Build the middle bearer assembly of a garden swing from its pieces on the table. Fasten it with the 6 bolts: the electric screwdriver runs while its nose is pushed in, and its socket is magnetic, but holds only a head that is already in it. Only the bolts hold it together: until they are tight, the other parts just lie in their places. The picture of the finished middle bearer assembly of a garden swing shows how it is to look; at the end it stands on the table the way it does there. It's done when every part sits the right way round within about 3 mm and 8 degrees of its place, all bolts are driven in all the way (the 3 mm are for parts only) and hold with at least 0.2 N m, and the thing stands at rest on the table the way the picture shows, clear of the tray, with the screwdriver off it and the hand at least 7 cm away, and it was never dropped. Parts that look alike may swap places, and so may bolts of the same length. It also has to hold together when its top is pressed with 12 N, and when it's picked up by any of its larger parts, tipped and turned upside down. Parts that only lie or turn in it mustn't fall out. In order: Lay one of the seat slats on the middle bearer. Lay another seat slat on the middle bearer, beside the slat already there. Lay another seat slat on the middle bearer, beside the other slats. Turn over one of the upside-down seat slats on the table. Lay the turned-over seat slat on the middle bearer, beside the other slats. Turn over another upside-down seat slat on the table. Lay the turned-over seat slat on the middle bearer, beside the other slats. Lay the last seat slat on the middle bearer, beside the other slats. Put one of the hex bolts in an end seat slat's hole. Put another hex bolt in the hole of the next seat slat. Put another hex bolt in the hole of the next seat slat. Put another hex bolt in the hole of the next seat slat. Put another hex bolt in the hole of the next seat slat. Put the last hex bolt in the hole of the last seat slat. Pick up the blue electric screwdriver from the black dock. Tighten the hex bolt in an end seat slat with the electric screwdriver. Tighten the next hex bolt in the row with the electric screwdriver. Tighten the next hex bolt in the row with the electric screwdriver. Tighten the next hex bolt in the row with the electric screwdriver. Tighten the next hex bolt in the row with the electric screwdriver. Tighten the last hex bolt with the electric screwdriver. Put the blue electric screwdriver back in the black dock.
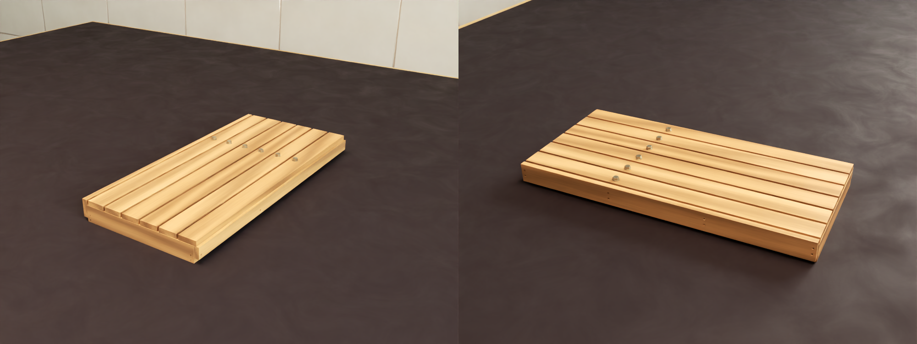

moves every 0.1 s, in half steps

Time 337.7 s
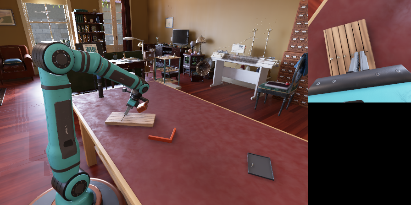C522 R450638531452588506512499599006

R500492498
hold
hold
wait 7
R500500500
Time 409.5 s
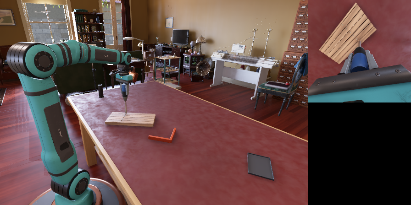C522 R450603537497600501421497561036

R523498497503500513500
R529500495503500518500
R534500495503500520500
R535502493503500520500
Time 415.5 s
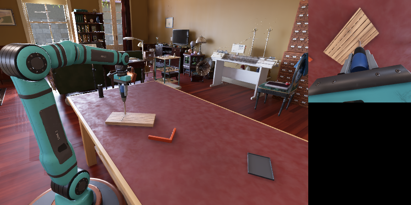C522 R449603531500600501421500561036

hold
R499506498
hold
R499506498
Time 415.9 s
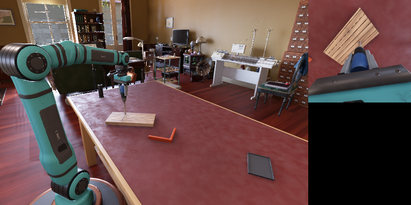C522 R449603531500600501420500561036

R499506498
hold
R499506498
R499506498
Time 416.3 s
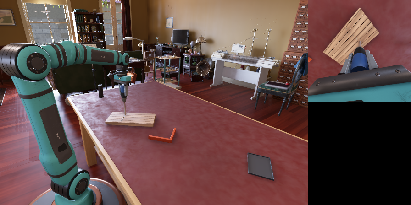C522 R449603531500600501420500561036

R499508498
hold
R498508497
hold
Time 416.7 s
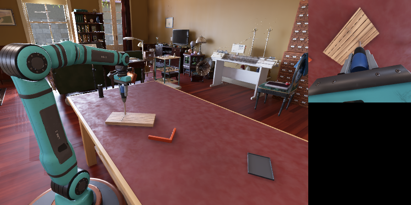C522 R449604531500600501421500561036

R499508498
R499508498
hold
R499510498
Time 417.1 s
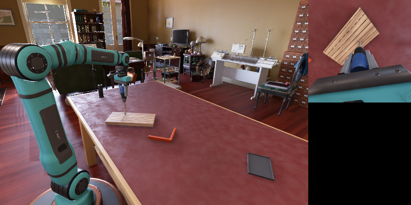C522 R449604531500600501420499561036

hold
hold
hold
hold
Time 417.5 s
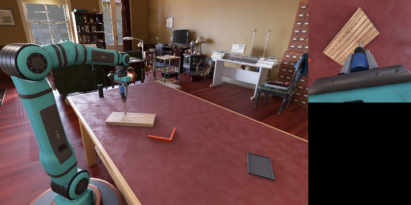C522 R449604531500600501420499561036

hold
hold
hold
hold
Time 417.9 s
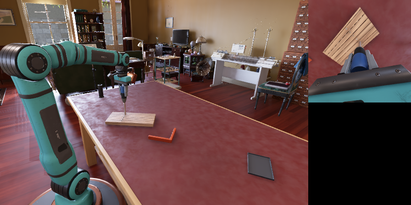C522 R449604531500600501421499561036

hold
hold
hold
hold
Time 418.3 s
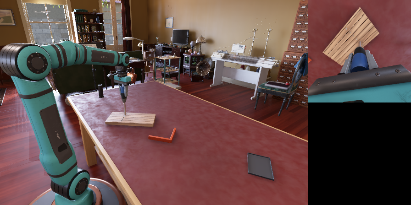C522 R449604531500600501421499561036

hold
hold
hold
hold
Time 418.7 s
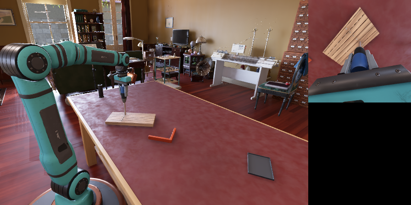C522 R449604531500600501420499561035

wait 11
R499504498
R499500498
R502496499
R506494498501500504500
R512496496500500507500
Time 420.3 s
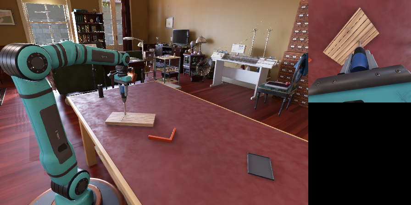C522 R449603531499600501420499561035

R519498495503500513500
R526500495502500516500
R531502494502500519500
R534504494503500520500
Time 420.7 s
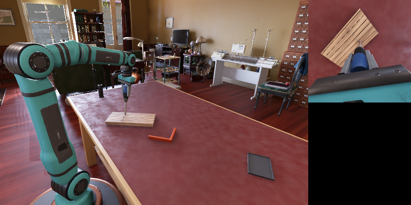C522 R453603531488599502421489560035

R535504493503500520500
R535504493503500520500
R532506493503500520500
R532506493503500520500
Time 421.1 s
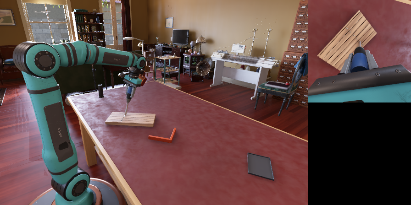C522 R459604530473596504424476560035

R531508494502500522500
R529508495501500520500
R527508496502500519500
R522506495503500516500
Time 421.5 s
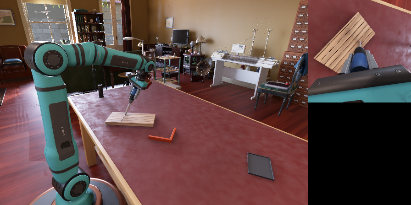C522 R464606529459591506429464560035

R515504496502500512500
R507500496
R499490498499500498500
R487482500498500489500
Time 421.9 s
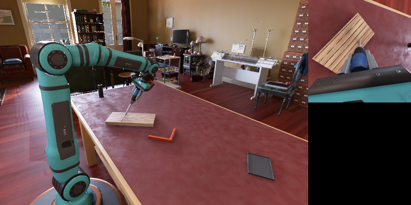C522 R466607529454589506431460560035

R467470502498500476500
R452464499496500464500
R442466496495500457500
R442472496496500454500
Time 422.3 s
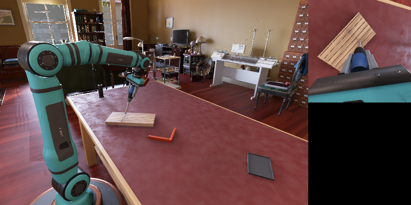C522 R459602529471596504424475560035

R443482497496500457500
R450488498497498461500
R460492498497500470500
R472496499499500478500
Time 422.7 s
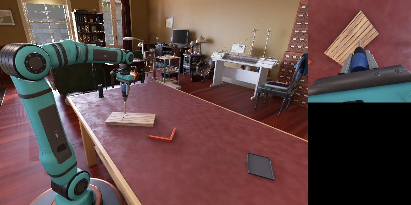C522 R451600529495600501420495560035

hold
hold
hold
hold
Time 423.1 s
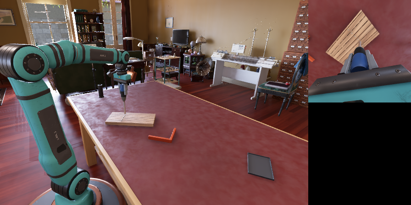C522 R449600529500600501421499561035

hold
hold
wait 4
R498496497
R497496492
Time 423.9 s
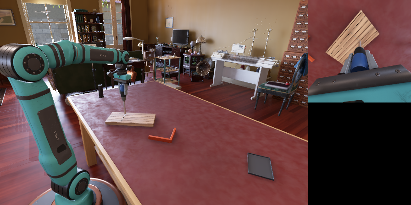C522 R449600529500600501421499561035

R496496488
R497496487
R497498487
R497498487
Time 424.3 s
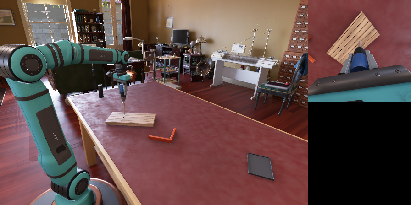C522 R448600527500600501421499561035

R496498488
R497498490
R497500492
R499502496
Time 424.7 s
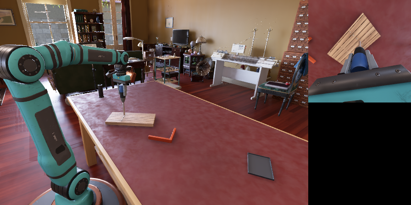C522 R448601525500600501421499561035

R498502497
R499502498
R500502497
R500504497
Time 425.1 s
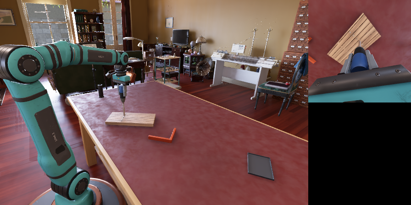C522 R448601525500600501421499561035

R499506498
R499506498
hold
hold
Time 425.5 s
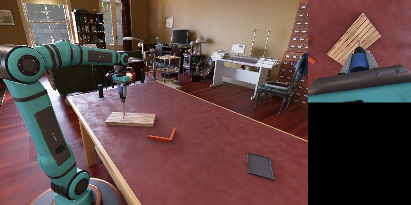C522 R448602525500600501421499561035

R498506497
hold
R499506498
hold
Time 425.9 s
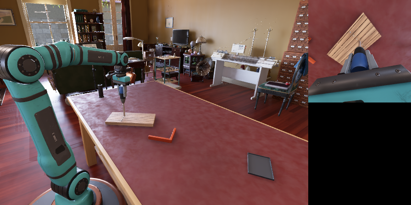C522 R448602525500600501421499561035

hold
R499504498
hold
R499506498
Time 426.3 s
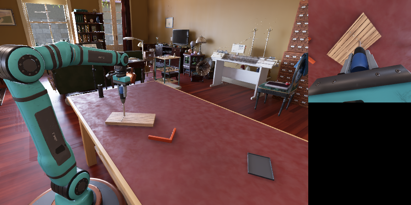C522 R448603525500600501421499561035

hold
R499506498
hold
R499506498
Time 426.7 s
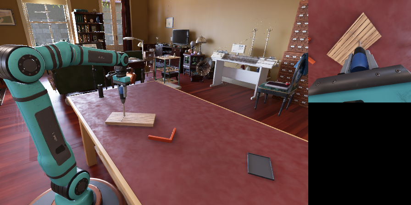C522 R448603525500600501421499561035

hold
R499506498
hold
R499506498
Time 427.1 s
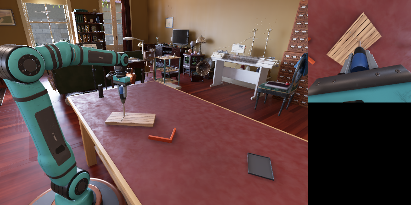C522 R448603525500600501421499561035

R497506500
hold
R497506500
R499508498
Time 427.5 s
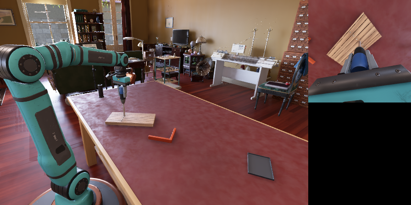C522 R448603525500600501421500561035

hold
hold
R499506498
hold
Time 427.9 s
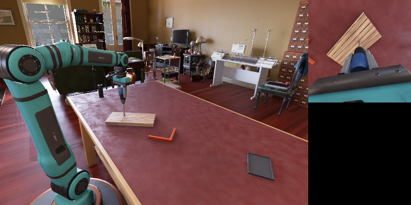C522 R448604525500600501421500561035

hold
R499506498
hold
hold
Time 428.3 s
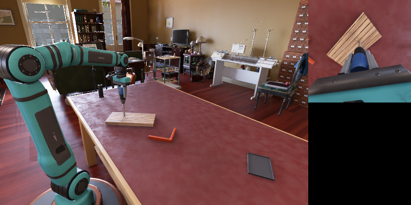C522 R448604525500600501421499561035

hold
hold
hold
hold
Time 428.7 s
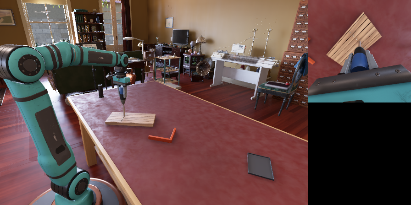C522 R448604525500600501421499561035

hold
hold
hold
hold
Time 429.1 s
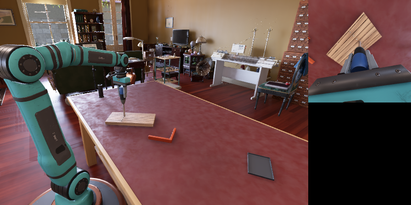C522 R448604525500600501420500560035

hold
hold
hold
hold
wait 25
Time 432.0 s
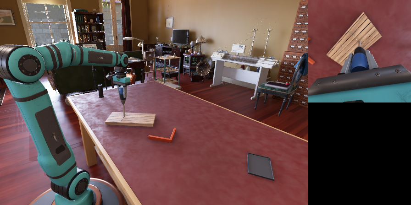C522 R448604525500600501421499561035

hold
hold
hold
hold
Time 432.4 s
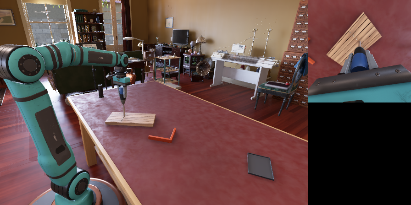C522 R448604525500600501421499561035

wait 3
R499502498
R499498498
R502496496
R508496497501500504500
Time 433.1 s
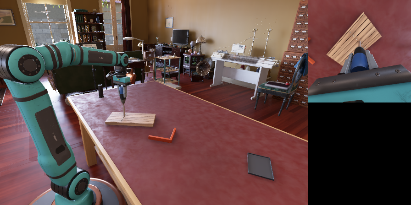C522 R448603525499600501420499561035

R514498495502500509500
R522500496501500514500
R526500495501500517500
R532500496502500519500
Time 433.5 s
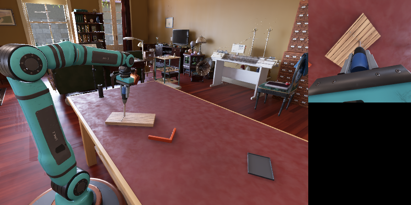C522 R452603525489599502421490561035

R535502493501500522500
R535502493503500520500
R535504493502500522500
R533504494502500522500
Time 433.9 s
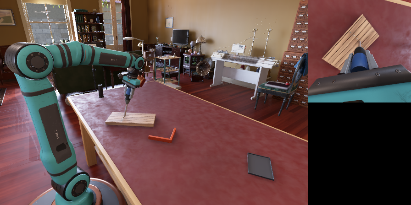C522 R458604524475597504423478560035

R532506495502500522500
R532508495503500523500
R529508495503500520500
R525508495504500520500
